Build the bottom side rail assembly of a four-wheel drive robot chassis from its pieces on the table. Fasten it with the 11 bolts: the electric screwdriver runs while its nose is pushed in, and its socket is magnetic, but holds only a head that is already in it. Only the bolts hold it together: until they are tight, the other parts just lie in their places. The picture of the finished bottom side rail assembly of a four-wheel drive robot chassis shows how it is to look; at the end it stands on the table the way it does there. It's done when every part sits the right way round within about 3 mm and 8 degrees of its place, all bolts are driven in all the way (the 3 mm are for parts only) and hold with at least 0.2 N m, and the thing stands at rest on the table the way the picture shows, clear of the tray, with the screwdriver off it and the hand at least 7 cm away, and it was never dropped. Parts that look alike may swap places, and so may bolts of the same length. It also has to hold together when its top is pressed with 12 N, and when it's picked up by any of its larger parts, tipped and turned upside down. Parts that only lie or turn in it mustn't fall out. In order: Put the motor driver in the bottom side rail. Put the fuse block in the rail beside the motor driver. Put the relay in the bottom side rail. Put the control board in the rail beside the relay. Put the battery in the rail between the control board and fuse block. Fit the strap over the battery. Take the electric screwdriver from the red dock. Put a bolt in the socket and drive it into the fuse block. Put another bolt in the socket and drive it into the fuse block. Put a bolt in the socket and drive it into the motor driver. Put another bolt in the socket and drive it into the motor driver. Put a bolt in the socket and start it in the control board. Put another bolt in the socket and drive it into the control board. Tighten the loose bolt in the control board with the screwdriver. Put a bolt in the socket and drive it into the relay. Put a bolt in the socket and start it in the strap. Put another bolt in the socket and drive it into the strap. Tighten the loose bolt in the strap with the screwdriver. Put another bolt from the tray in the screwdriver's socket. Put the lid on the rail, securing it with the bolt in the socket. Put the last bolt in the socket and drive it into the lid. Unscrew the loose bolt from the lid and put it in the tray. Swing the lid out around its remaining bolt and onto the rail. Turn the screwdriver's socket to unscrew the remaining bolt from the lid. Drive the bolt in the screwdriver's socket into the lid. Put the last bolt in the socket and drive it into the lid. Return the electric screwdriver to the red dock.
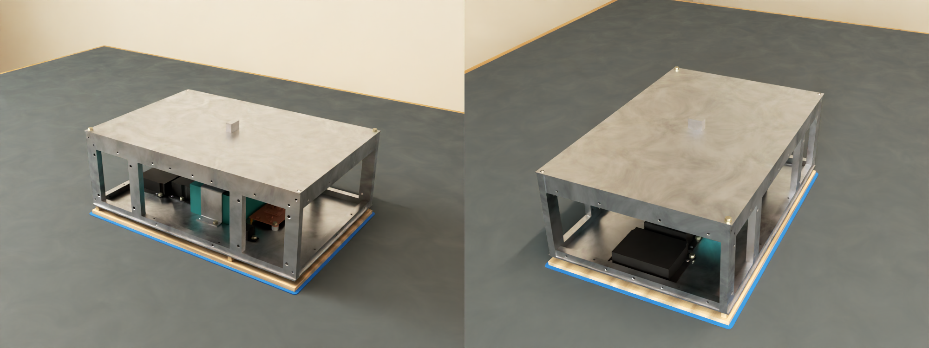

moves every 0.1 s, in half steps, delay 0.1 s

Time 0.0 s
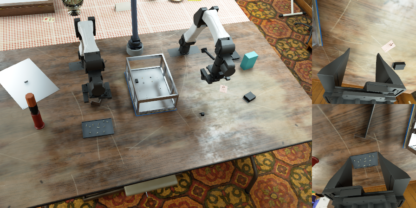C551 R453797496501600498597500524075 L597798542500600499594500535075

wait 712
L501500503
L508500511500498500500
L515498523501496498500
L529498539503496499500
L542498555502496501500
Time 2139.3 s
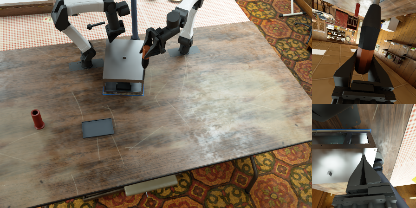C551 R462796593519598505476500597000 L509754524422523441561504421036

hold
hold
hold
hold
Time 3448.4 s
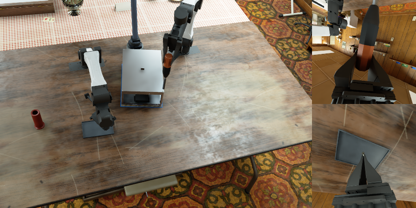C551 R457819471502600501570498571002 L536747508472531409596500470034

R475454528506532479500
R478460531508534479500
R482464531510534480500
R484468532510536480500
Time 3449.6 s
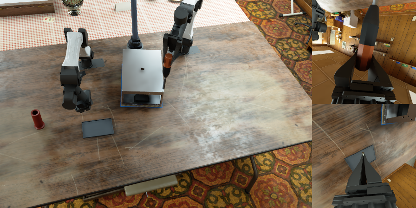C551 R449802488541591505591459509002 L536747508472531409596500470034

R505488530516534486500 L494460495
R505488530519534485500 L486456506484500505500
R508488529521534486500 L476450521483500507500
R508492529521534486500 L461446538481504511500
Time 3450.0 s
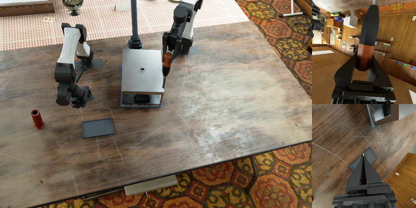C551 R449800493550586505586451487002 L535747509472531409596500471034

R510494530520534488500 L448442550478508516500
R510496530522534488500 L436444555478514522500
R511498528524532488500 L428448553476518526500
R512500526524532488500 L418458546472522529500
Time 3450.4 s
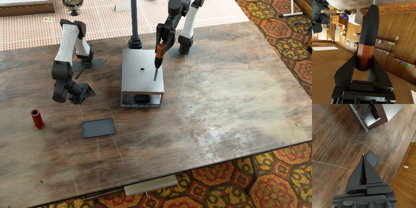C551 R451799499560580505575447459002 L525743520464525410593504464034

R512504526526532488500 L412466541469524529500
R510506525526530488500 L405474533469524531500
R509508527528528489500 L401476528470522532500
R510510530528528489500 L395480521470520532500
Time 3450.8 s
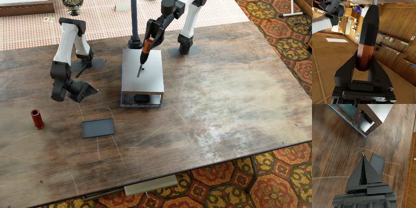C551 R452800504566575505562450440002 L511745527451513414587510452034

R512514530529528492500 L394482518470518532500
R510516530530528493500 L398488516471514530500
R510516530531526491500 L404494517473510527500
R509518531531524491500 L417498514477506524500
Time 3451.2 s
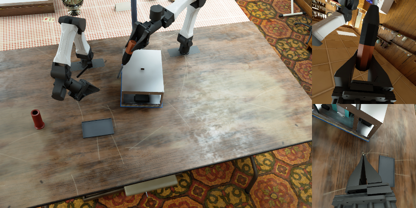C551 R454803510572569507545462419002 L490753531439496421578515440034

R506522537533524492500 L429498511480504521500
R505524538530522493500 L447492507482502518500
R503524539529518492500 L464482504485502517500
R501520534521512493500 L479474501
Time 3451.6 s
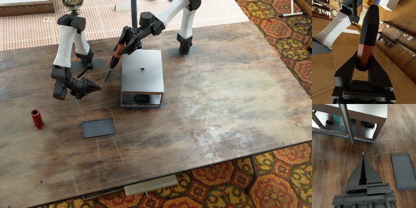C551 R455807517577563510530478407002 L477761533437490423576514437034

R500514527516508495500 L489466499
R500508518509504496500 L496460498
R500504509
hold
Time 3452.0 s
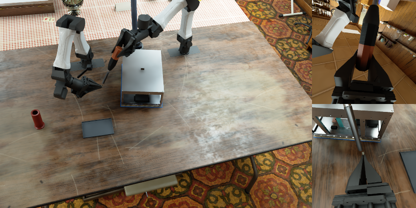C551 R455810521580559512525485404002 L475763532437489423576514436034

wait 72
R500498500
R501496503
R500494504
R500494504
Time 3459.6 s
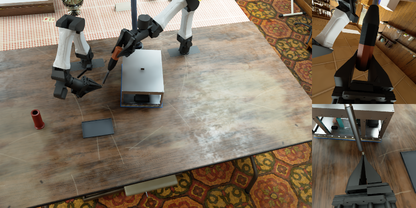C551 R455810522580559512525485404002 L475764532437490423576514436034

R503494504
R504494502
R504494502
R504494502
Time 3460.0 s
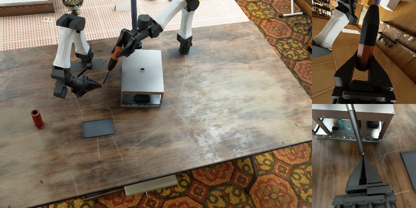C551 R455809522580559512525485404002 L475764532437490423576514436034

R504492502
R503492504
R504492502
R505492503
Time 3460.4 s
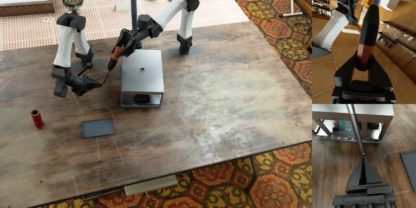C551 R456808523580559512525485404002 L475764532437490423576514436034

hold
hold
hold
hold
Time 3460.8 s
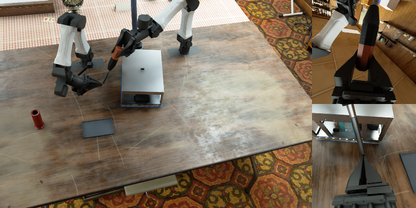C551 R456807523580559511525485404002 L475763532437489423576514436034

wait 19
R502498501503502499500
R504496502 L501458498488500514500
R505492503504502497500 L501464498492500512500
R507486504505502494500 L497474501494500508500
R511478505508504488500 L496490503498500504500
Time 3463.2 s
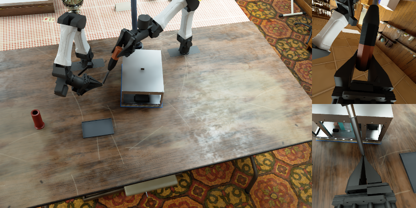C551 R456807523580559511524485404002 L475763532437489423576514436034

R514468507510506485500 L498504504502502501500
R521456508514508480500 L497518505506504496500
R522450509516508477500 L491520509508506497500
R523444507518510473500 L487518513509508500500
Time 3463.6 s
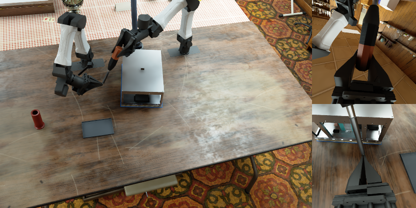C551 R457807523580559511524486404002 L475763532437489423576514437034

R523444507 L485514512508510502500
R520450505516510477496 L485510512506510505500
R513464505511506483500 L488494510503508508500
R505480503506502492500 L493476505496504512500
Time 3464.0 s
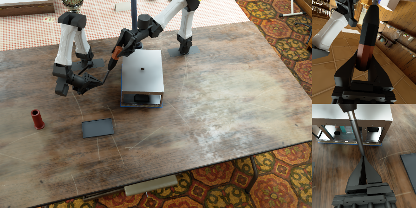C551 R457806523581558512523487404003 L476763532438489423576515437034

R501490503504500496500 L497468501492502512500
R496500503502498501500 L501460498489500512500
R496506503499498502508 L501456498488498514500
R496510503498498504500 L500452500486500515500
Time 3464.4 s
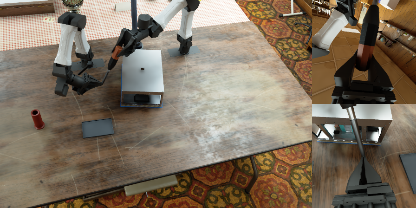C551 R457806523580558512524486404001 L476763532438488423576515437034

R497508501
L502446501
L502446501
hold
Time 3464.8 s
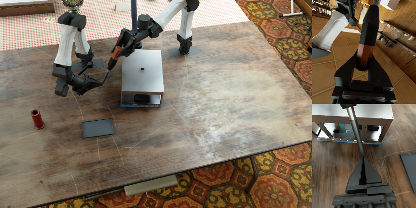C551 R457806523580559512525486404002 L475763532437489423576514436034

hold
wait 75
R497504501498498504514
R499504502499500502509
R500502500
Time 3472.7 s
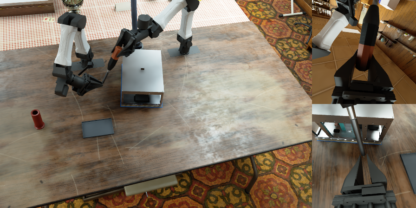C551 R456807523580559512525486404016 L475763532437489423576514436034

R502500501
R500498500
R496498498 L503444504487500516500
R492498498501500498500 L504442509488502514500
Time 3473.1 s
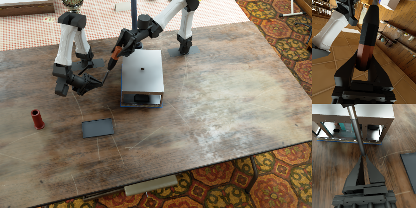C551 R457807523580559512525486404011 L475763532437488423576514436034

R489498499503500499500 L505438521489506508500
R488498501506500501500 L501434534491510500500
R493500505511502505500 L500430554492514494500
R500502513518504509500 L497426572494520490500
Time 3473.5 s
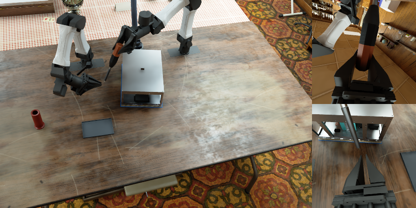C551 R455806523580559513525488404011 L476760536434493425574510434034

R509504522525506513500 L499422587496524489500
R519504530530508515500 L502418593498526490500
R523506534532508516500 L506418595500526491500
R525508535534510517500 L510418597502528492500
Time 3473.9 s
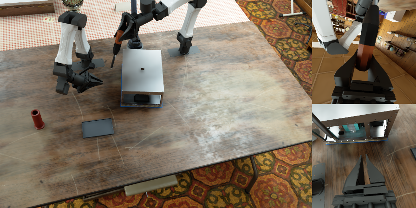C551 R457807527576562520520506402011 L477753553423508437564503423034

R522508536536510518500 L510422592502528492500
R520508537536510518500 L508428587502528492500
R519508539536510518500 L508440573501524494500
R518508540536510518500 L506454559499518497500
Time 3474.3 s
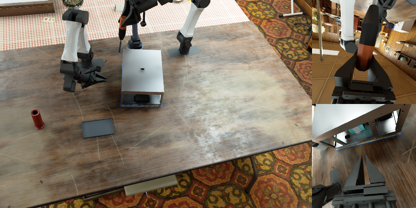C551 R462808534571564530512530405011 L480746571415524453549501413034

R516508544536510518500 L502466541495512502500
R513508545536510518500 L495474527495508506500
R511510544533508519500 L490476515
R507510539529508519500 L487476504
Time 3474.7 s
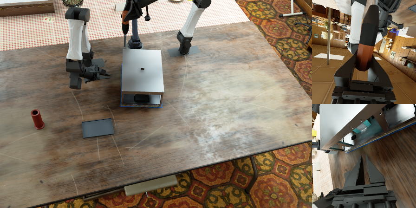C551 R465809542566563540502552415011 L482746579414531460542500409034

R503508533521506515500 L487474498
R502506523515504510500
R500504513508502506500 L489466495
hold
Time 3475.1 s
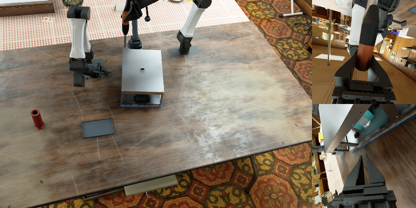C551 R466811547563563546494563423011 L482747580414532460542500409034

hold
hold
hold
hold
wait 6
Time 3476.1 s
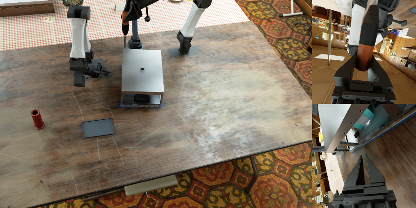C551 R466811547562563546493563423011 L482748580414532460542500409034

hold
hold
hold
hold
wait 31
